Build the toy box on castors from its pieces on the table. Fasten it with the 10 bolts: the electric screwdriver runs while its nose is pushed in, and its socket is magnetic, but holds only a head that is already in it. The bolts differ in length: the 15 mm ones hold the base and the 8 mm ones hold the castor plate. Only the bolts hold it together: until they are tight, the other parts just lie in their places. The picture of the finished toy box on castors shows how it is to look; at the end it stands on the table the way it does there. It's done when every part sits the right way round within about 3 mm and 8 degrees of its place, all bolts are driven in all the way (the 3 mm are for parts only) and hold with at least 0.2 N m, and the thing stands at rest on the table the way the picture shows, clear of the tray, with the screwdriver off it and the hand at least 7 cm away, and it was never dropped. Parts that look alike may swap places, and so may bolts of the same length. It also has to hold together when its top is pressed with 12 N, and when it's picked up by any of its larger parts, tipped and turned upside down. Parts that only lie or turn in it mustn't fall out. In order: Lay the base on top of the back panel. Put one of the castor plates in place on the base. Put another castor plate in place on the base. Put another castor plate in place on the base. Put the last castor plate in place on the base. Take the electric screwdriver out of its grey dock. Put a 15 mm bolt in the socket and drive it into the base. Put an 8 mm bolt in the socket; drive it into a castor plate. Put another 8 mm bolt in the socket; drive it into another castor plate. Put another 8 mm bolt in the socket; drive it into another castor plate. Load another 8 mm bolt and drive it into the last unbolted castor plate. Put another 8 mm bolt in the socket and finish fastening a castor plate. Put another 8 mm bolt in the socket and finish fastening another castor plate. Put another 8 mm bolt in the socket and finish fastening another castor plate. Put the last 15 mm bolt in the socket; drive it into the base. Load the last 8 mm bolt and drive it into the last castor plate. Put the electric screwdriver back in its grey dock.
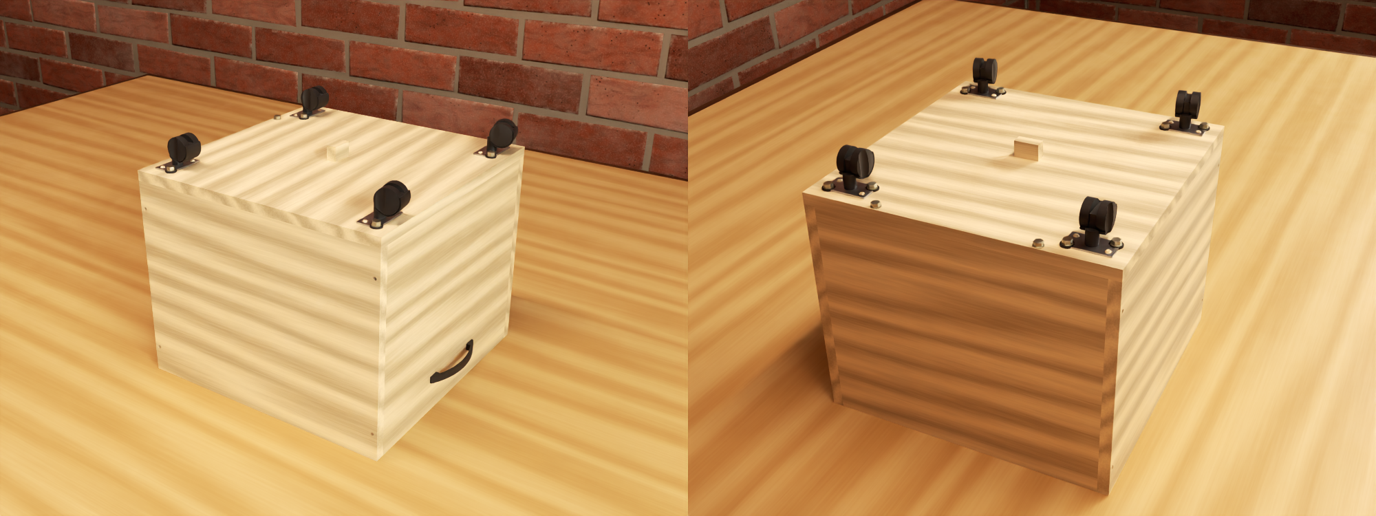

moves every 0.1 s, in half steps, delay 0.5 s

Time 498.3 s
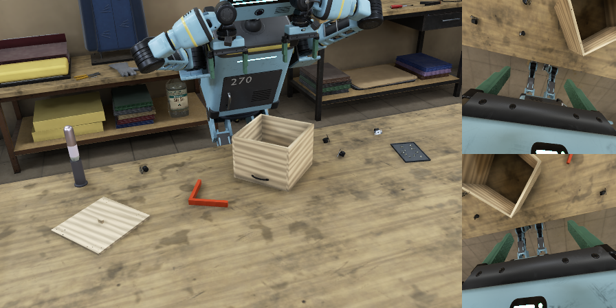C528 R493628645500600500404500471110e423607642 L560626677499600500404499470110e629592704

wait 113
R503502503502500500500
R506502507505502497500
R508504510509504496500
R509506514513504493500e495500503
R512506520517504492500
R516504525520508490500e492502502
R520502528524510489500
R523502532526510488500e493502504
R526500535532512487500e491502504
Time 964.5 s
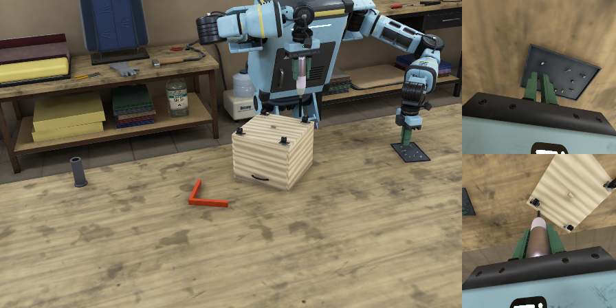C528 R556630634500600500405500469032e480587643 L661708652500600500516500401010e697634718

R500506502 L500508500
R500508500 L500508500
R500510500 L502508500
R500510500 L502506500
R500510502 L500506500
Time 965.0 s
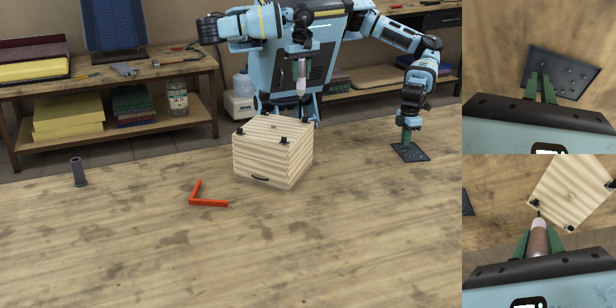C528 R556631634500600499405499469032e480587643 L661709652500600500516500401010e697634718

R500510502
L500504500
R500508500
L500502498500500500503
R500510500 L500502498500500500503
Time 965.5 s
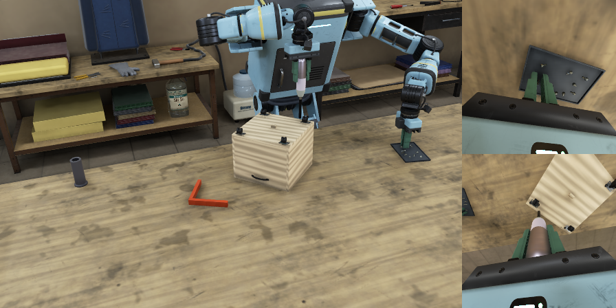C528 R556632634500600499405499469032e480588643 L662711652500600500516500401010e697635718

L500502498500500500494
hold
hold
hold
hold
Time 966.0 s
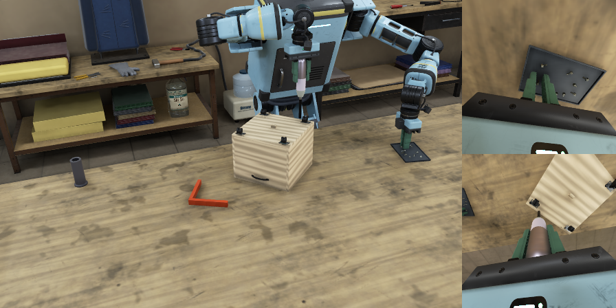C528 R556632634500600499405499469032e480588643 L662711652500600500516500401013e697635718

hold
hold
R500508500 L496502499
L494500499
L494500499
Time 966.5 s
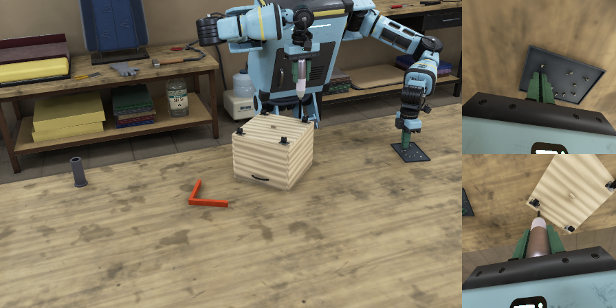C528 R556632634500600499405499469032e480588643 L661711652500600500516500401003e697635717

L496500499
hold
L500500498500500500495
hold
hold
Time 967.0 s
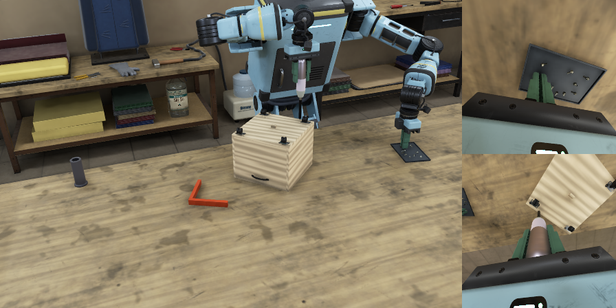C528 R556632634500600499405499469032e480588643 L661711652500600500516500401004e696635717

R500508500 L500500500
hold
hold
hold
hold
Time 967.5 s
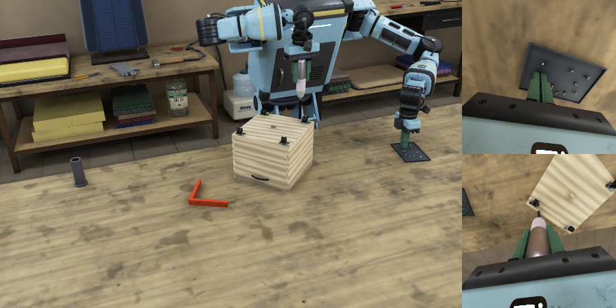C528 R556632634500600499405500469032e480588643 L661711652500600500516500401002e696635717

hold
hold
hold
hold
hold
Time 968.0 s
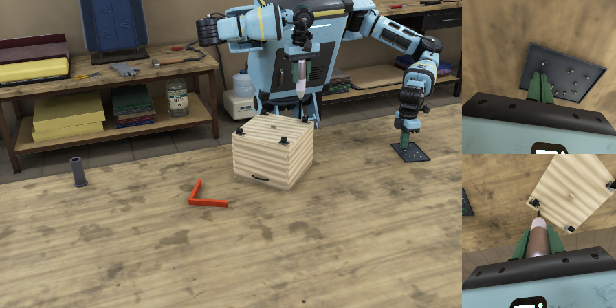C528 R556633634500600499405500469032e480588643 L660711652500600500516500401002e696635717

hold
hold
L500498500
R500508500 L498484498
L491468494498500502500
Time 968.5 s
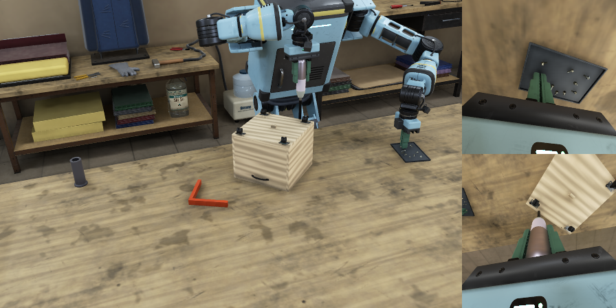C528 R556633634500600499405500469032e480588643 L660711652500600500516500401002e696635717

R502508500 L467458487495496515500
L439454480488494529500
R500508502 L419450474482492541500e510502508
Re496500501 L410450470481490547500
L405446467482490551500
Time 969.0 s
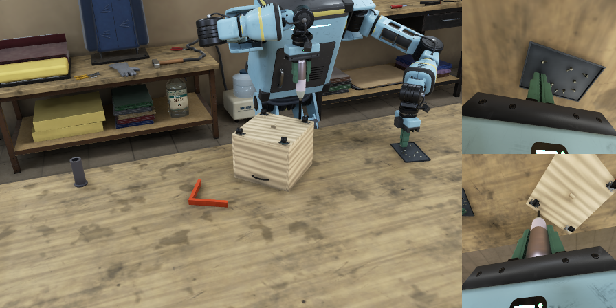C528 R556633634500600500405500469032e480588643 L660708652499600499516499401002e697634717

R500506500 L403440465482492551500
L403442467482492551500
L402438463483492553500
R502506502 L407440465485494552500e483530495
L409442468485494552500
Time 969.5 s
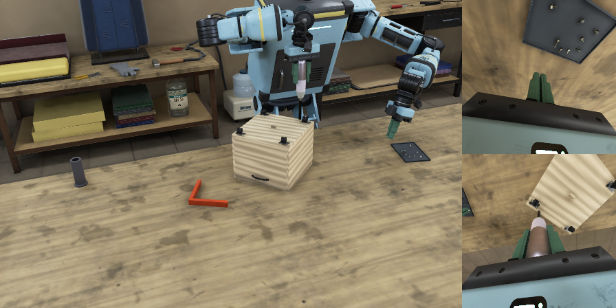C528 R556633634500600499405499469032e480588643 L638694644464592484525493404002e698635719

L408442470485494552500
L406442471486494552500
L415442473488494548500
L428446477489496543500
L447458483491498533500
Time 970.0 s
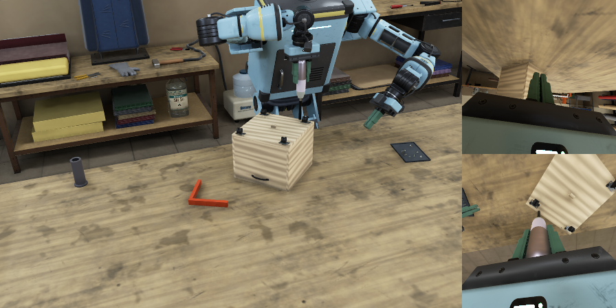C528 R556633634499600499405499469032e480588643 L613678635428562468535493407002e693643718

L463472487494498522500
L478484490497498513500
L485494495498500509500
L491498498
L494500499498500502500
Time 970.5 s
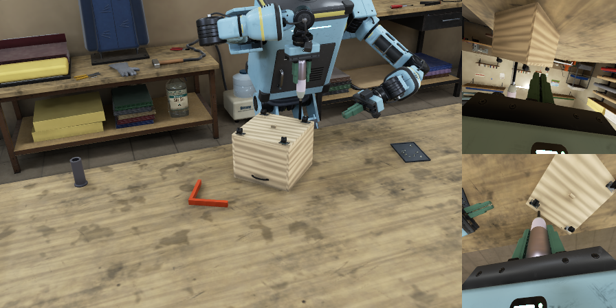C528 R556633634499600499405499469032e480588643 L592663629411524460541499409002e682657715

L498500498
hold
hold
hold
hold
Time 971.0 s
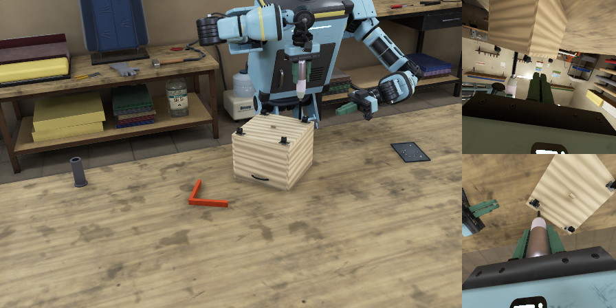C528 R556633634499600499405499469032e480588643 L588661628410517459541500409002e678660714

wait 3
R500506500
R500504500
R498502498
R498502500502496500500
R498502500502494500500
R500502502500494500500
R500502502
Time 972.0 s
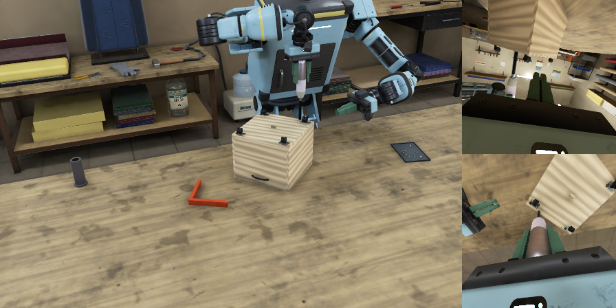C528 R556633634499600499405499469032e480588643 L587661628410517459541500409002e678660714

R500500502
R498500500502500500500
R498498500
R500496502
R500492502
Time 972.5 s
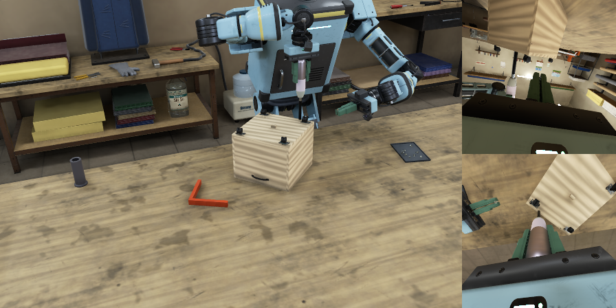C528 R555633634500600499406500465032e479588643 L587661627410517459541500409002e678660714

R500486502
R500482502
R500482502
R500474500500502500500
R504460499500504500500
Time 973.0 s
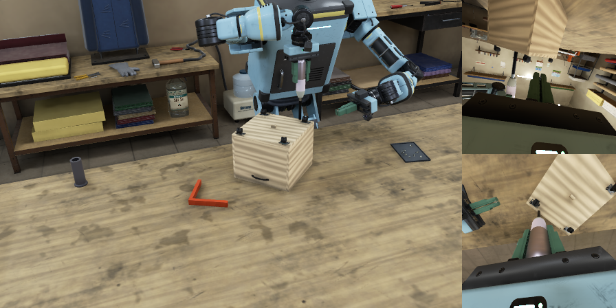C528 R555632634500600500406500465032e479588643 L587661627410517459541500409002e678660714

R510440498500504500500
R524432497498504500500
R559452488498504500500e560466493
R590484481
R602500480
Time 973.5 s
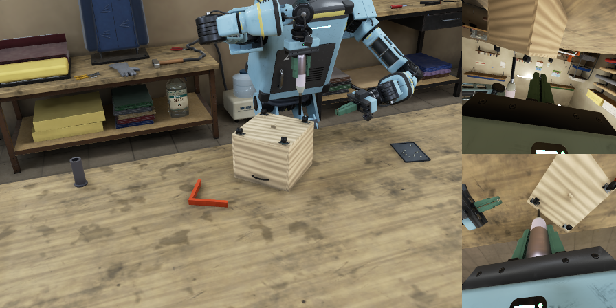C528 R556626634500600500406500467032e480585644 L587661627410517459541500409002e678660714

R597504484
R577504488
R559506490e557496500
R539506492
R522508495
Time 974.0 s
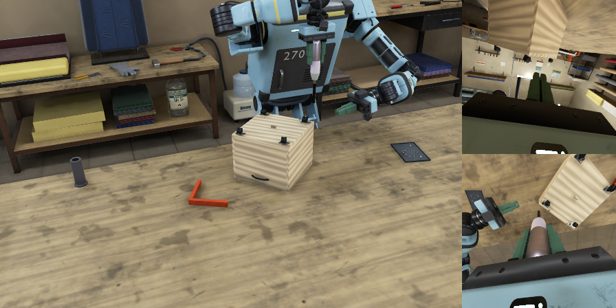C528 R573616631499600500405499469032e499579641 L588661627410517459541500409002e678660714

R509510496
R504504499
R502502500
hold
R500498502
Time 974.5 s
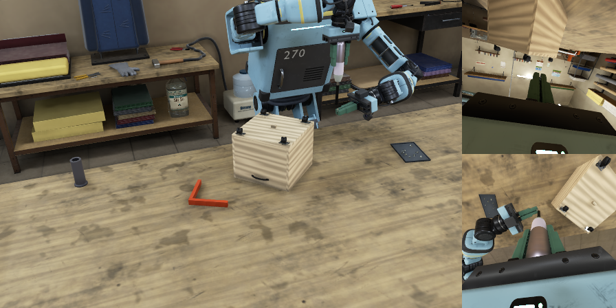C528 R587618628500600500405500469032e513579641 L588661627410517459541500409002e678660715

hold
hold
hold
hold
hold
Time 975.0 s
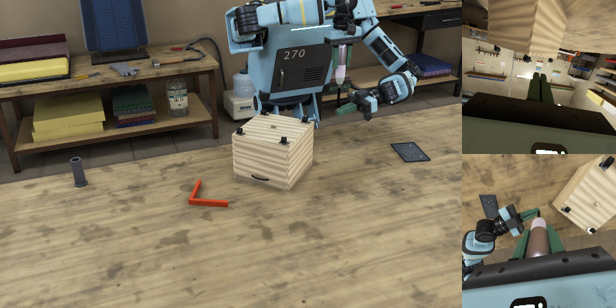C528 R588619628500600500405500469032e513579641 L587661627410517459541500409002e678660715

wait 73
R502498500
R502500500
R500502502
R500504502
R500506502
R500506500
R498504500
R498502500
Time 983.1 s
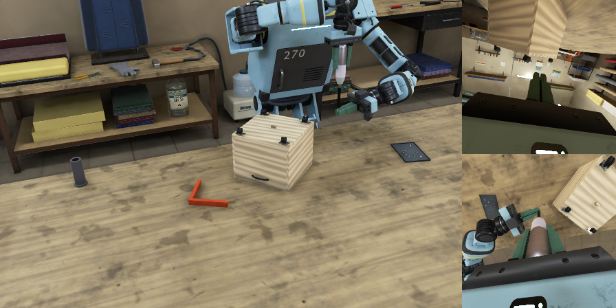C528 R588620628500600500405500469032e513579641 L588661627410517459541500409002e678660715

R500504500
R500506500
R500508500 L500498500
R500508500
R500510500
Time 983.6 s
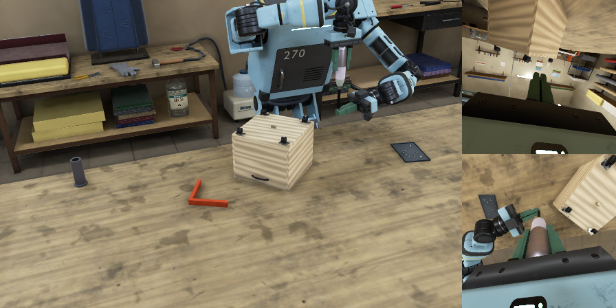C528 R588621628500600500405500469032e513580640 L588661627410517459541500409002e678660715

R500510500
hold
R500506502
R500502502
R500500500
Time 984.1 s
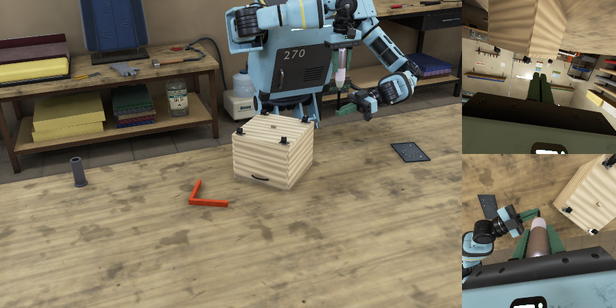C528 R588623628500600500405500469032e513581640 L588662627410518459541500409002e678659715

R502496500
R502494502
hold
hold
hold
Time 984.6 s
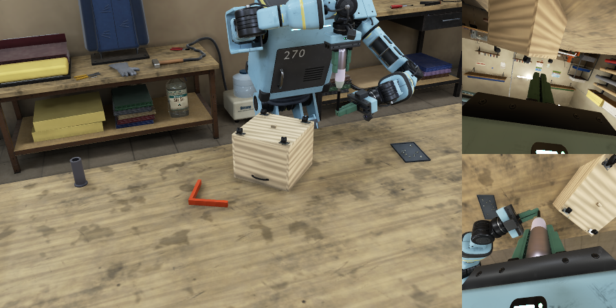C528 R588623628499600499405499469032e513581640 L588661627410517459541500409002e678659715

hold
hold
hold
hold
hold
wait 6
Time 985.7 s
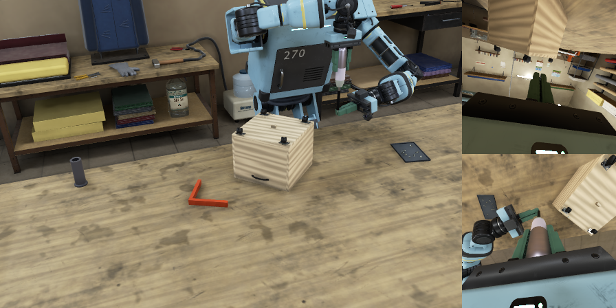C528 R588622628499600499405499469032e513581640 L588661627410517459541500409002e678660715

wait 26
L498500500500500500514
L498500500500500500510
R500498500
hold
R500490500 L509502502
R500480500 L524506509
R490472492 L544518515496502489500e531490520
R475472477e482486504 L563532519487506468500
R457478460 L578544520481512449500
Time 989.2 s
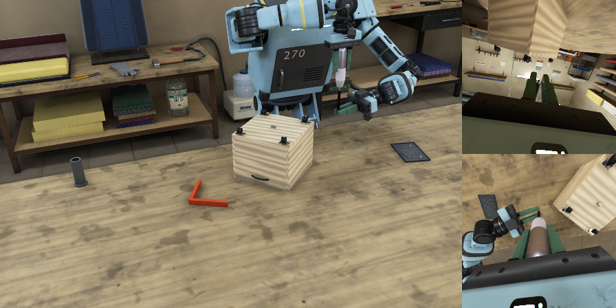C528 R588622628500600500405500469032e513581640 L587661627410517459541500409012e678660715

R444488448 L589554522477518439500
R432502441 L595562525478524435500
R430500439 L597552522480528435500
R428498438e455504501 L597550524482532434500
R427500436 L600554526484536436500
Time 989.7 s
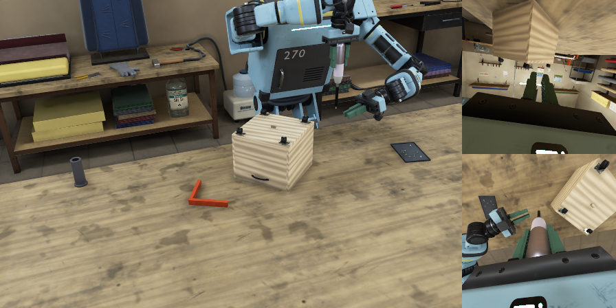C528 R583616623500600499405500469032e510578641 L601667631414532461535484408012e686653720

R427498436 L600556526489540437497
R427498436 L600552526491542440500e518464496
R425500434 L598550530496544442500
R425498436e480502504 L599546534500548443500
R440508447 L597542535505550446500e507476494
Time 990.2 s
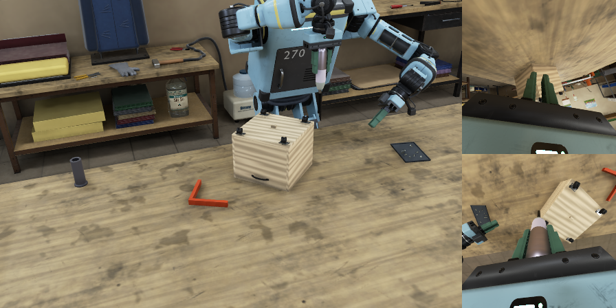C528 R564617607500600500405500469032e497581641 L627683638437572472491457410012e696642723

R462532465e485512499 L598542530510550449500
R480560484 L587558533513544454500
R496522493 L571532509507534466500
R498532502 L544542513508522480500
R500520502 L517530505504510491500
